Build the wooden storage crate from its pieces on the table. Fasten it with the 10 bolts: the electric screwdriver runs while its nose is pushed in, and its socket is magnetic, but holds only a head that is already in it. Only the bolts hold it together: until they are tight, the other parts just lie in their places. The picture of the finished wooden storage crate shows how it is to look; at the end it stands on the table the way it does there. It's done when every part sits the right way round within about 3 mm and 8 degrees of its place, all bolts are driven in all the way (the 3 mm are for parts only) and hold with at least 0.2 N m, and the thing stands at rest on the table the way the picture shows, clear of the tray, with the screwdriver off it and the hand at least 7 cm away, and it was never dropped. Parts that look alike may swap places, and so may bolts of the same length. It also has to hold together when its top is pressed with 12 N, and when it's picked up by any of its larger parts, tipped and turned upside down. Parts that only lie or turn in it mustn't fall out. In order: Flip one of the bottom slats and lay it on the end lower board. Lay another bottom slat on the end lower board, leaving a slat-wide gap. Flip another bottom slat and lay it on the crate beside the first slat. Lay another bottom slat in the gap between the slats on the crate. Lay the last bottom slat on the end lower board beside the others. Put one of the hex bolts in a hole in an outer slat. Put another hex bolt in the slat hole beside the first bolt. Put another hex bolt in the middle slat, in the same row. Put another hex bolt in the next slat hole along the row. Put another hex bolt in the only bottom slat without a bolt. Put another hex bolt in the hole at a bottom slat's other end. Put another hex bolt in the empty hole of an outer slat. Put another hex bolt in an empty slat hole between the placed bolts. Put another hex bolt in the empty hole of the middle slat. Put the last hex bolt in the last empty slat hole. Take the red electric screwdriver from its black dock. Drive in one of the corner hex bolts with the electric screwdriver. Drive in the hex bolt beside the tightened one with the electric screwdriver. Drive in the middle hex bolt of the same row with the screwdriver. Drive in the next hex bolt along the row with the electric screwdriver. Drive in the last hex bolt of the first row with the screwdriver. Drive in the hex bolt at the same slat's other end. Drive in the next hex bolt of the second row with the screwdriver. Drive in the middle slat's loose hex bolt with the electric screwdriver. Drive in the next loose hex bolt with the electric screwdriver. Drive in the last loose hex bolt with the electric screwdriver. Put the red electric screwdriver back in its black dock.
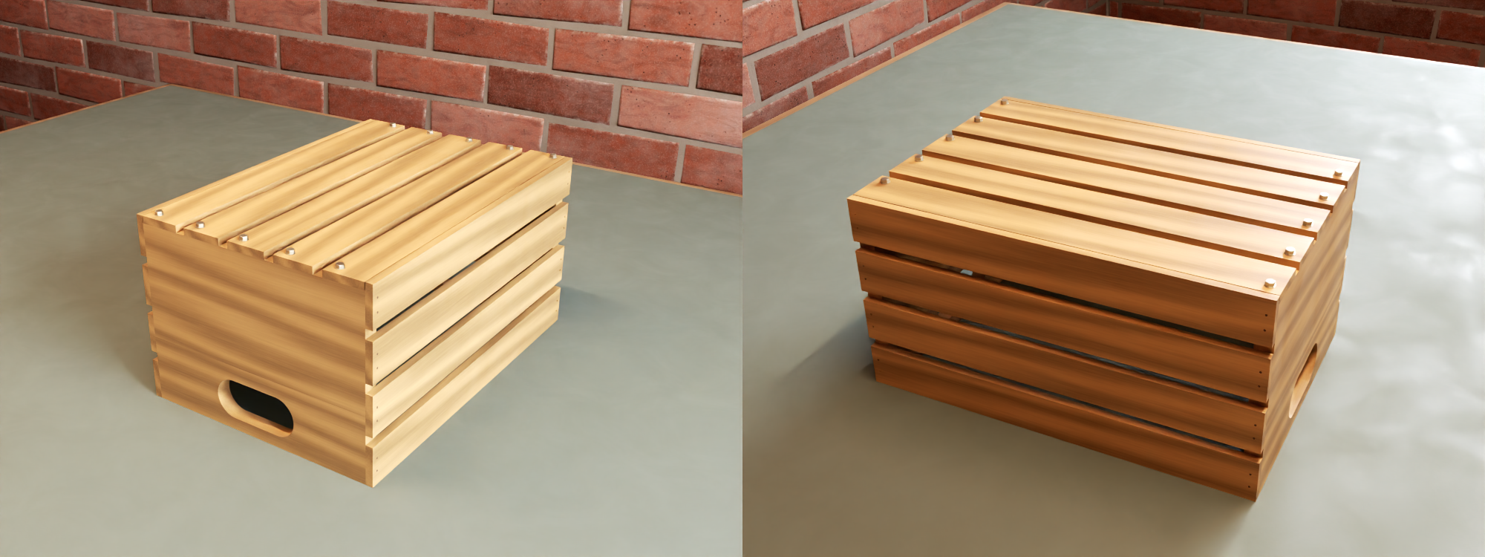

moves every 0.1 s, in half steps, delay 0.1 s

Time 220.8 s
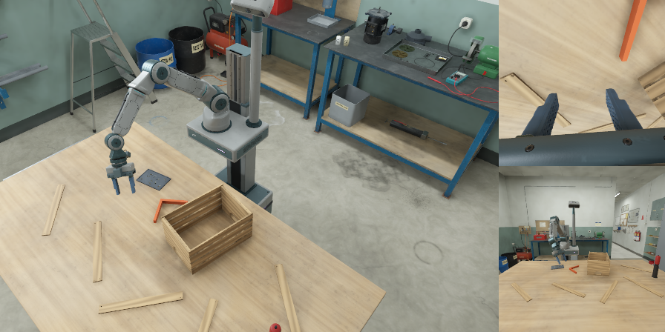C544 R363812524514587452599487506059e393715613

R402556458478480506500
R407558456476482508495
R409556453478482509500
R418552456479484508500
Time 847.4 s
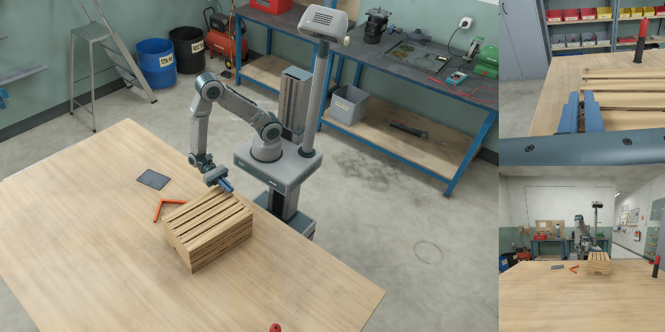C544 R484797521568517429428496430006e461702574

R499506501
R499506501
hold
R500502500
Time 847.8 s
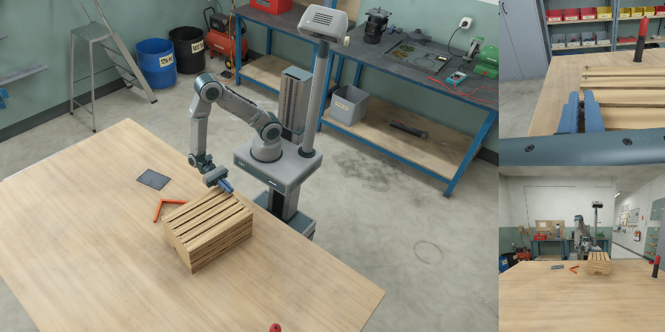C544 R484798521568517429428496430006e460703573

hold
hold
hold
hold
hold
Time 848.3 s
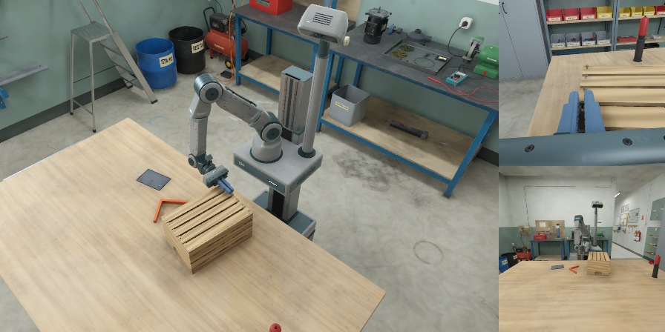C544 R484798521568517429428496430006e460703573

hold
hold
hold
hold
hold
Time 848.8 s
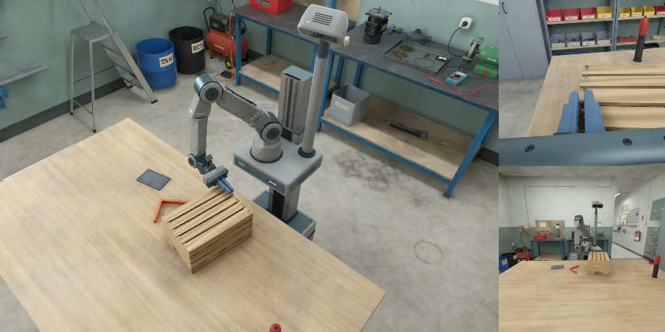C544 R484798521568517429428496430006e460703573

hold
hold
hold
hold
hold
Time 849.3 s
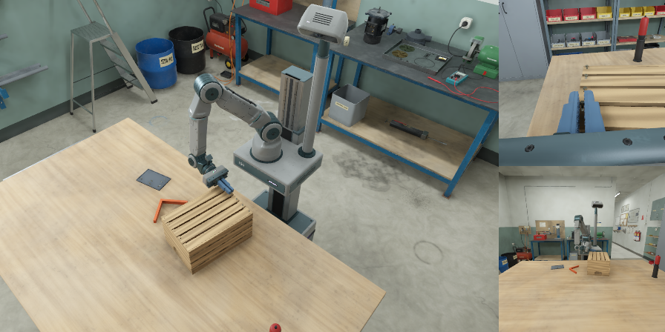C544 R484798521568517429428496430006e460703573

hold
hold
hold
hold
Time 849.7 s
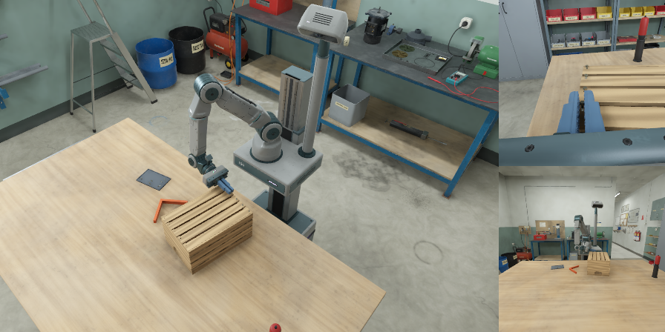C544 R484798521568517429428496430006e460703573

hold
hold
hold
hold
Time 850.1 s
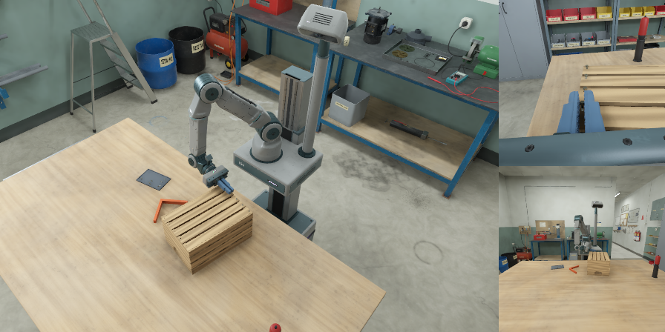C544 R484798521568517429428496430006e460703573

hold
hold
hold
hold
hold
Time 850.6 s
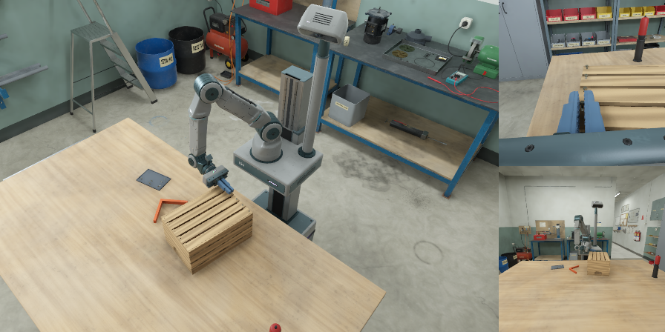C544 R484798521568517429428496430006e460703573

hold
hold
hold
hold
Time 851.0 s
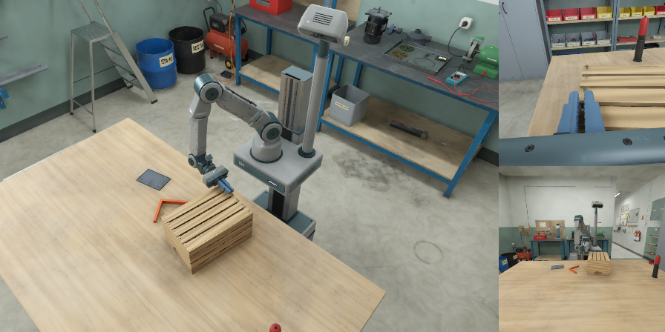C544 R484798521568517429428496430006e460703573

hold
hold
hold
hold
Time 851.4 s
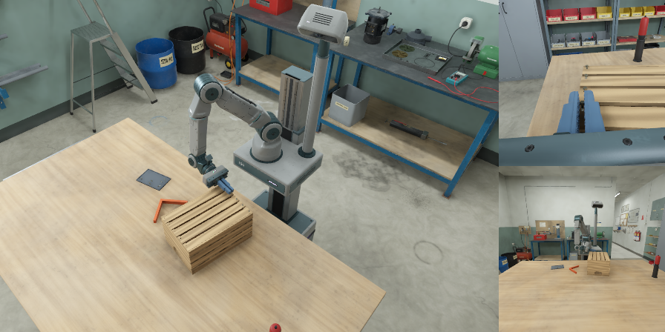C544 R484798521568517429428496430006e460703573

hold
hold
hold
hold
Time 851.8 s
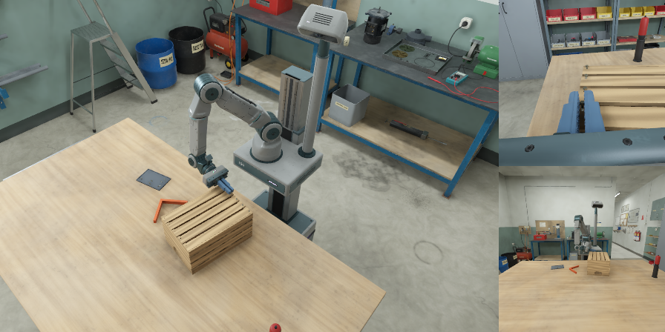C544 R484798521568517429428496430006e460703573

hold
hold
hold
hold
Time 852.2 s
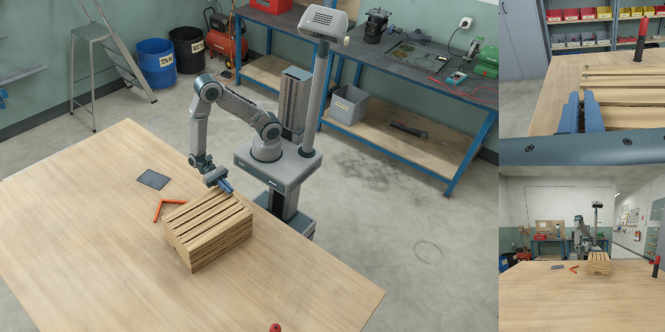C544 R484798521568517429428496430006e460703573

hold
hold
hold
hold
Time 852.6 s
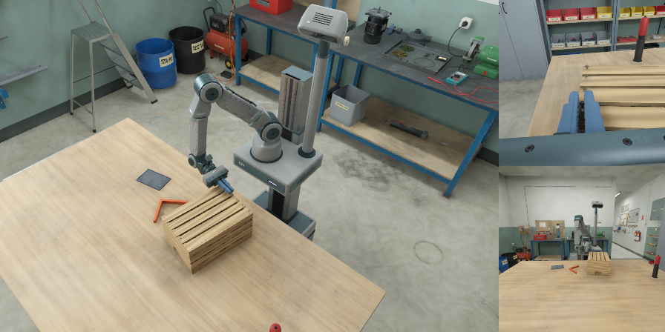C544 R484798521568517429428496430006e460703573

hold
hold
hold
hold
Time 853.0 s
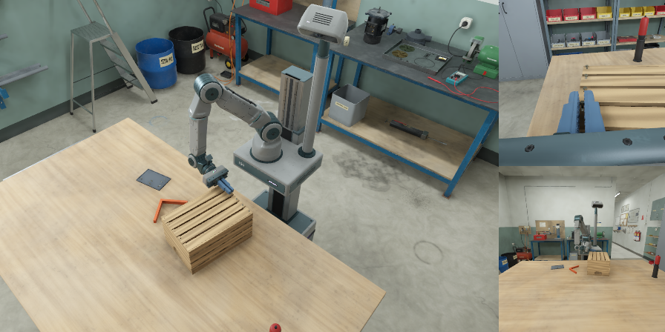C544 R484798521568517429428496430006e460703573

hold
R500504500
R500506500
hold
R500502500500500500514
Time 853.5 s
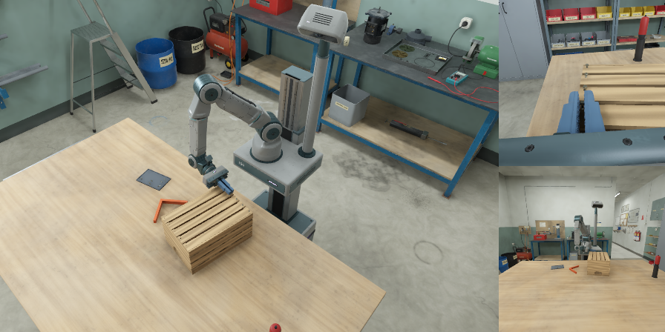C544 R484799521568517429428496430006e459704573

R500500500500500500507
hold
hold
hold
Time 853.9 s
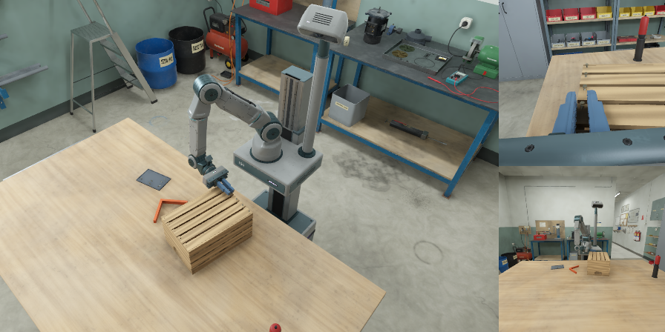C544 R484799521568517429428496430013e459704573

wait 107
R493490504
R482476513501500501500
R457470523507500507500
R433474528517500514500
R410480531526502519500
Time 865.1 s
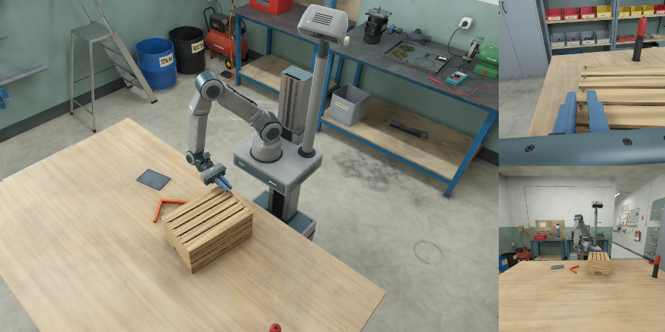C544 R476795525567524430428497430013e464698577

R399484537532502524500
R395488544533502529500
R394490549535502530500
R397494554536502529500
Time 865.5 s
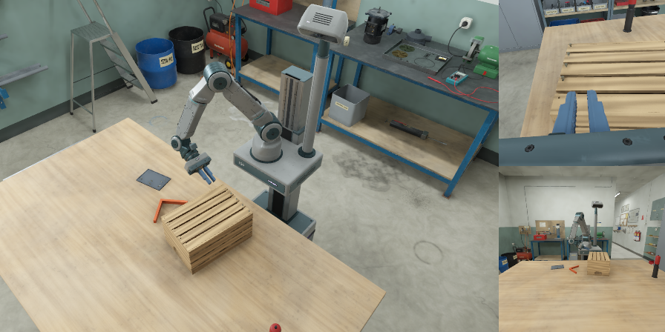C544 R455792533559551438428499431013e472691580

R400498560536502529500
R406502562535502530500
R410504567536502531500
R413514569536502531500
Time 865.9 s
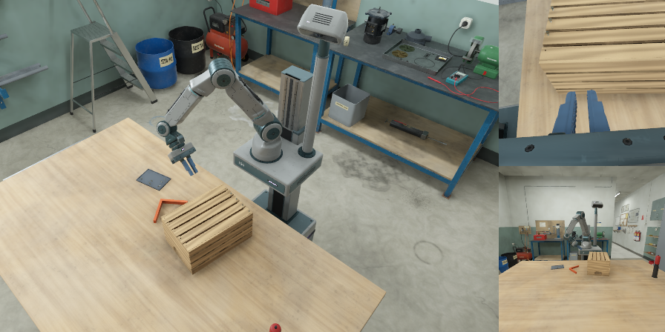C544 R438792544548573450427501432013e475689580

R413526572536504531500
R415544571535504530500
R416558566533502529500
R420572559531502526500
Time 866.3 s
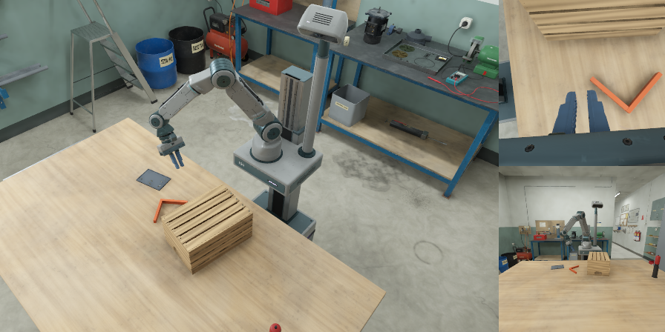C544 R420797558529591469425502434013e472691578

R425582553528502523500
R429592549525502523500
R434598547523502522500
R436596542522502521500
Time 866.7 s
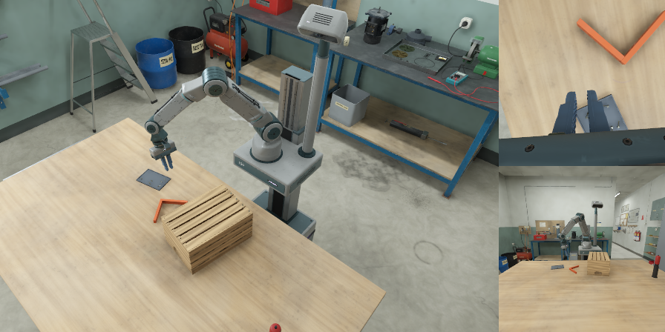C544 R405814569513598486423501436013e463700573

R442590536520502519500
R457578525516502515500
R474566516512500511500
R489556509
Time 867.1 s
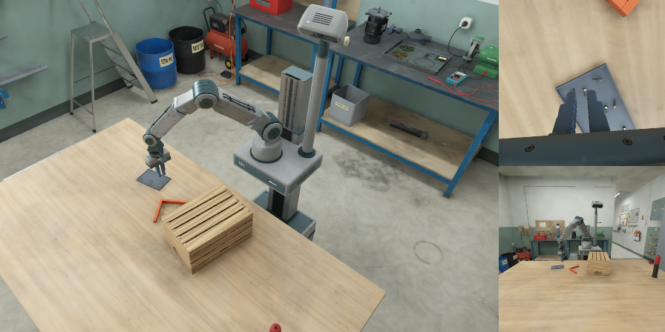C544 R394830575502600499422501437013e455710569

R497548503
R501538499
R503526497
R503516497
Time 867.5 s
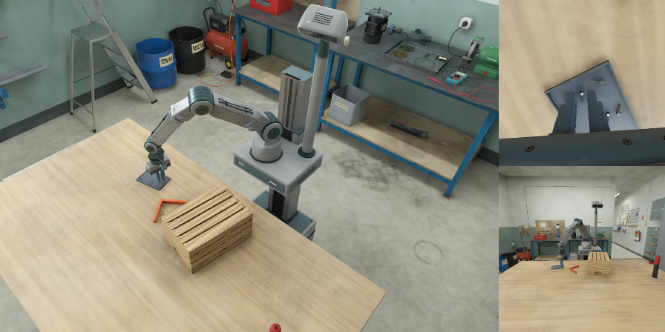C544 R394839576501600500423501437013e451715568

R500510500
hold
R499502499
hold
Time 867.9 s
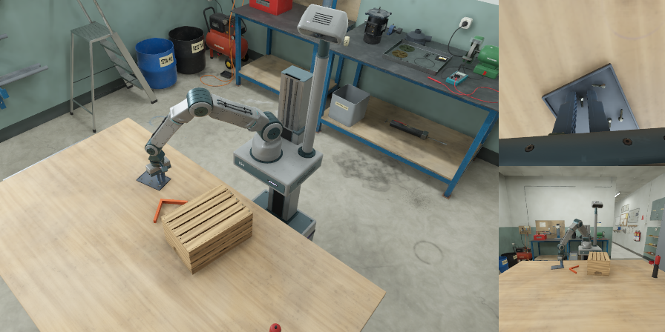C544 R393841576500600500423500437013e451716568

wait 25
R500502500
R500506500
R500508500
hold
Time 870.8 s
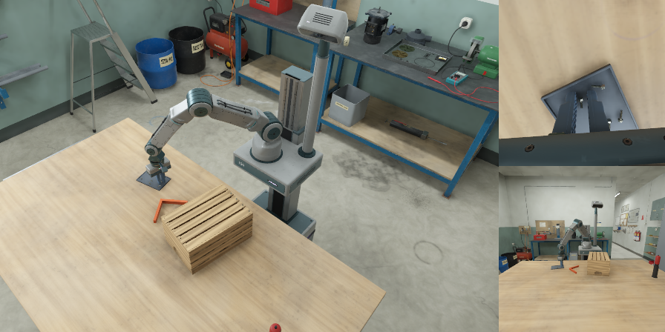C544 R393842576500600500423500437013e450717568

hold
R500500500500500500487
hold
hold
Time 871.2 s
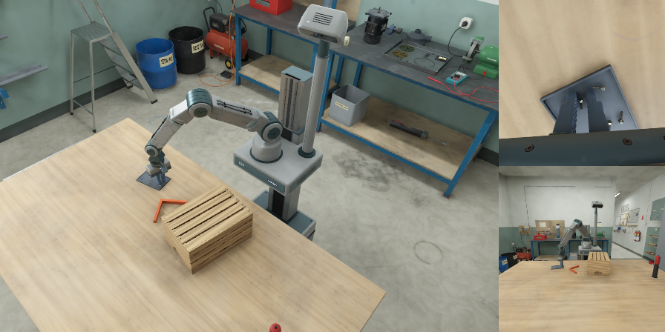C544 R393842576500600500423500437006e450717568

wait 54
R500494500
R500478500
R504460498
R513446495497500497500
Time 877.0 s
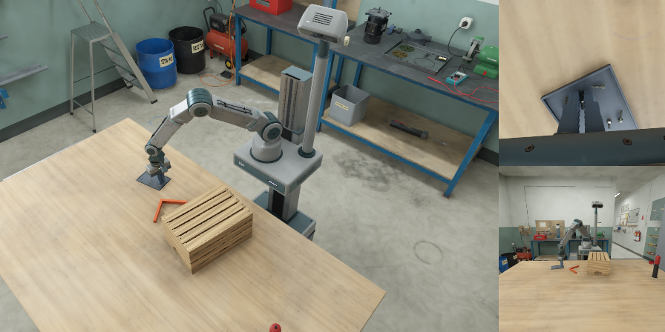C544 R393839576500600500423500437006e452714568

R525436488491500492500
R539424479485500486500
R551414471481498482500
R557406466480498481500e546446521
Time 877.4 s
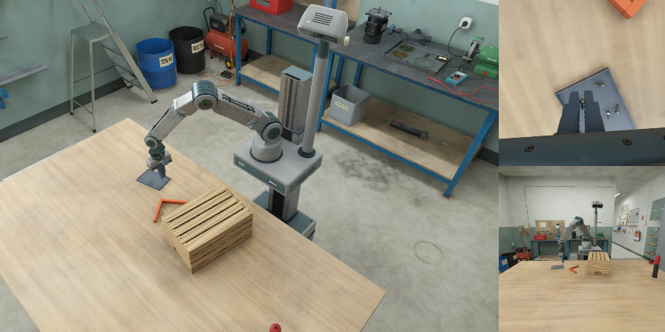C544 R399826572506600493423500437006e459704572

R558404464478498479500
R561406461477498478500
R565412463475498477500
R572422455471496473500
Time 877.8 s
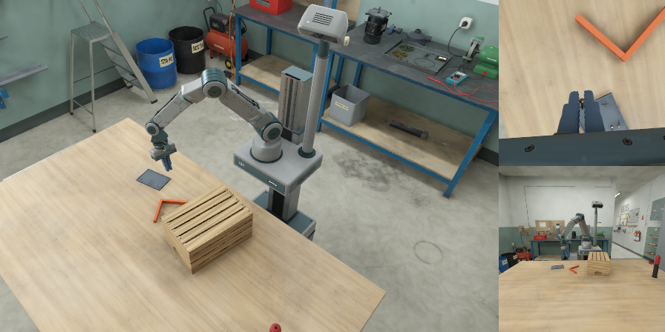C544 R411807565520596479424501435006e469694577

R576432448468496470500
R580448444466496469500
R582462442465498470500
R582478442465498470500
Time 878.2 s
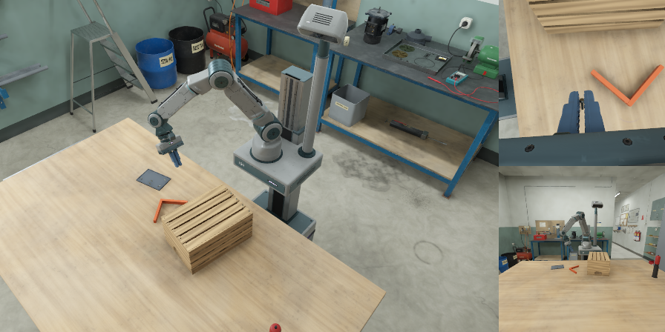C544 R427794555538584460426502433006e473690581

R582488445465498470500
R583494446465498470500
R586496449465498470500
R589498452465498470500
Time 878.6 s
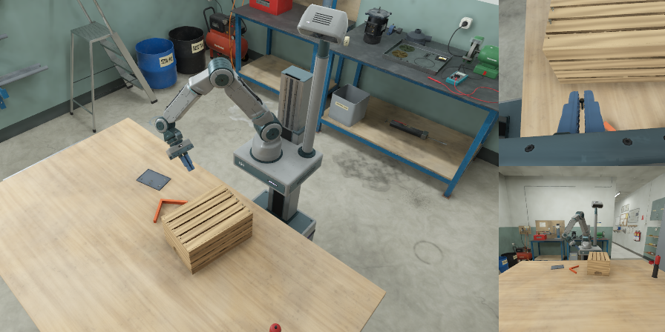C544 R446791543555560442427501432006e471691583

R592500455465498470500
R596502459464498471500
R596504464465498473500
R588504470469500474500
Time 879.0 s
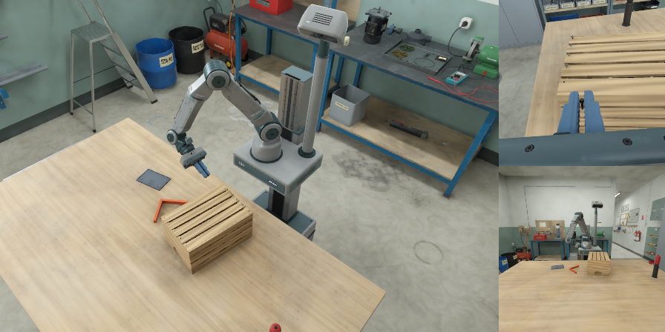C544 R462791536565535432428499431006e466695582

R574508476475500480500
R552518480487500488500
R531526485494498495500
R517526488
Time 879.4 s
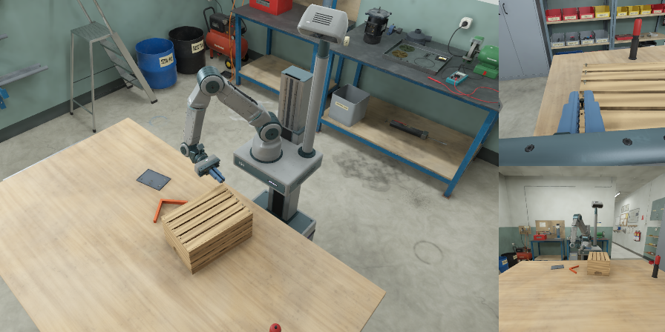C544 R476794531568517428428498431006e460701580

R511522491
R504512496500500500500
R501504499
hold
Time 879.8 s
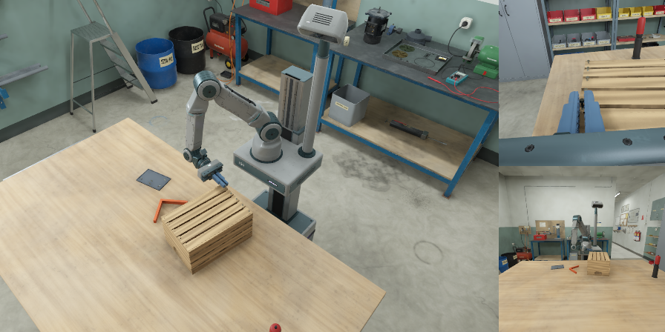C544 R478798529568516429428498430006e458703579

hold
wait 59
R500502500
R497506500
R497508500
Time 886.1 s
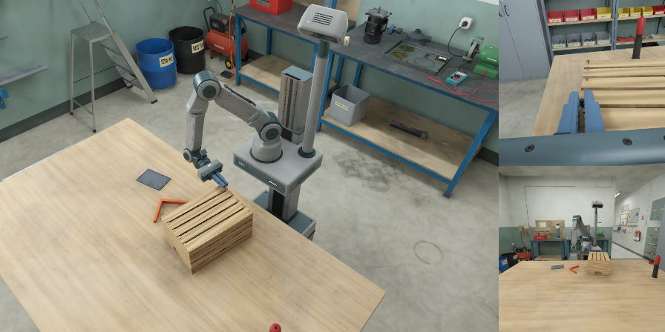C544 R478798529568516429428498431006e458703579

R497506500
R500504500
R500504500
hold
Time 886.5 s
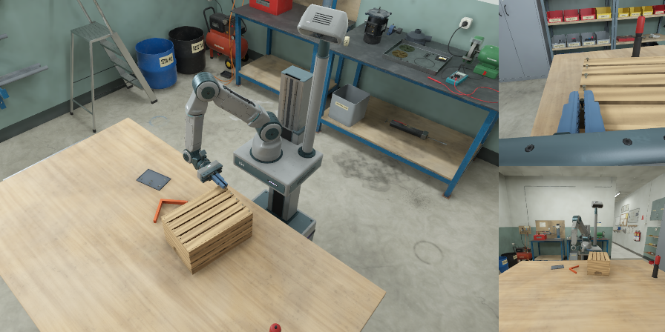C544 R477799529568516429428498431006e457704578

hold
hold
hold
hold
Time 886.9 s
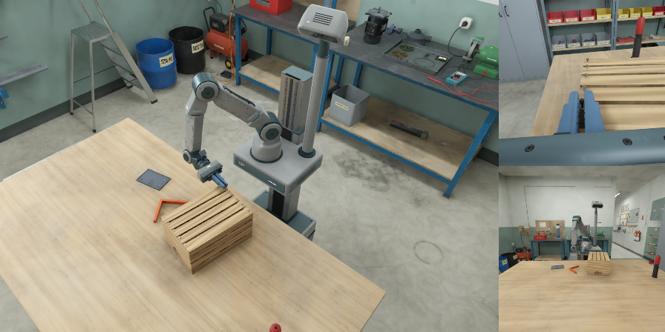C544 R477799529568516429428498431006e457704578

hold
hold
hold
hold
